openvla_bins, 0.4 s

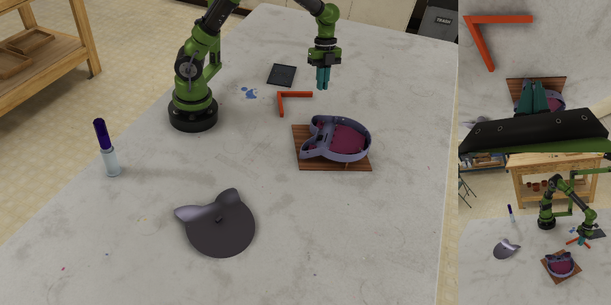R 308 -222 1217, 4 89 45, 98 -11 13, 6. Camera 811, 1 -71 -70

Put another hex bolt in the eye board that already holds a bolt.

126 171 71 125 104 101 9
